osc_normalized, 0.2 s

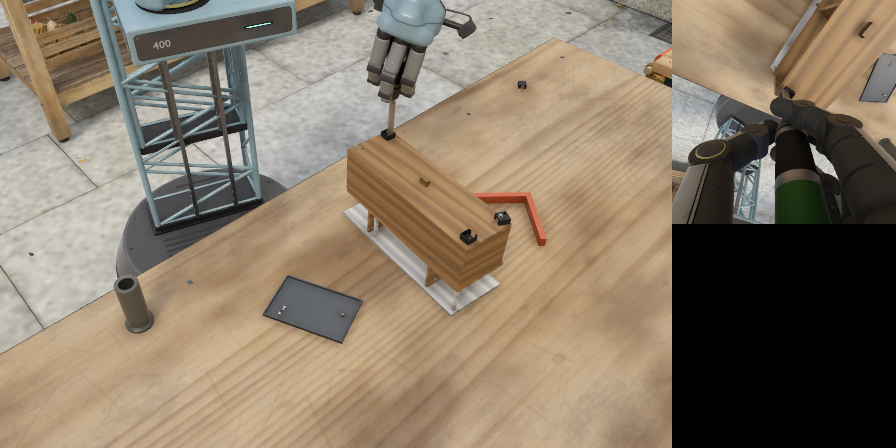R 532 281 1030, -8 -17 -98, 71 -70 6, 20, tips 0 -17 176, 30 -6 173, 0 27 178, -30 -5 174. Base. Camera 1377 -184 1638, -65 28 -71, 39 92 0

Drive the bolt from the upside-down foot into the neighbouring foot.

[0.008, -0.027, 0.018, 0.065, 0.014, -0.002, 0.93, 0.000, 0.000, 0.000, 0.000, 0.000, 0.000, 0.000, 0.000, 0.000, 0.000, 0.000, 0.000, 0.000, 0.000, 0.000]
